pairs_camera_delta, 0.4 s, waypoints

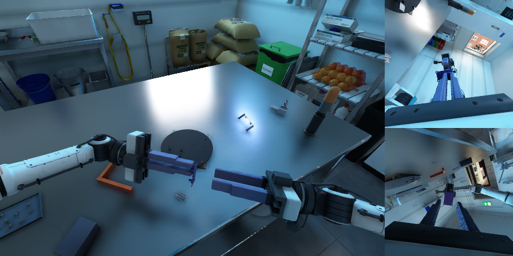R 64 125 444, -97 -17 20, -23 18 -96, 50. L -10 101 456, 96 17 -20, 12 -97 -21, 10. Base. Head 0 41. Camera 1307, 0 -75 -66

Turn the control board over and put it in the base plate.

L: position x=-10 y=-12 z=+55 rotation rx=+13.1 ry=-13.9 rz=+18.6 grip=-10 | base forward=+0 left=+0 turn_left=+0.0 | head pan=+0.1 tilt=+0.0
